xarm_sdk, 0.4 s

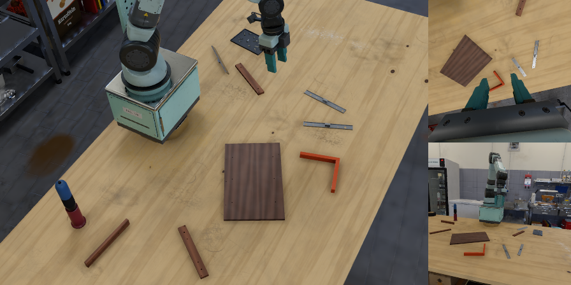R 378 156 316, 13 -1 -99, 10 99 0, 48. Camera 917 -1001 1465, -37 53 -77, 86 51 -6
arm.set_servo_cartesian([378.0, 156.2, 315.9, 179.9, 7.5, 174.1])
arm.set_gripper_position(437)

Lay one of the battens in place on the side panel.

arm.set_servo_cartesian([319.9, 214.0, 258.0, 180.0, 15.6, 168.0])
